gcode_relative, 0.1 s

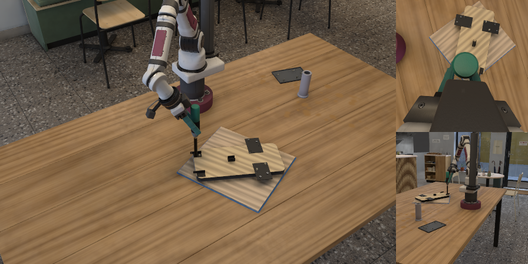R 303 -182 160, 17 47 -86, 94 -35 0, 30. Camera 1183 -754 1045, -63 42 -65, 55 83 0

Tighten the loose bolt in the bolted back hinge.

G91 G1 X0.0 Y0.0 Z0.0 A0.0 B0.0 C0.0 S0.3
